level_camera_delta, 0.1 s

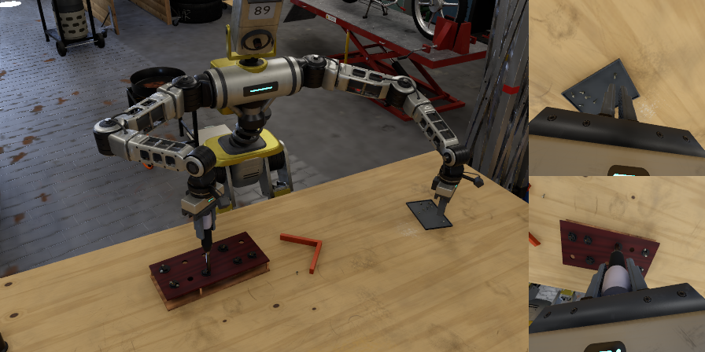R -149 832 1012, 1 100 0, -57 0 -82, 34. L 576 984 1296, -2 100 0, -52 -1 -85, 7. Base. Camera 1794, 0 55 84, 100 0 0

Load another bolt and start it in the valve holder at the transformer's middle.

R500499500500500500466 L505516503500498499501 B500500500
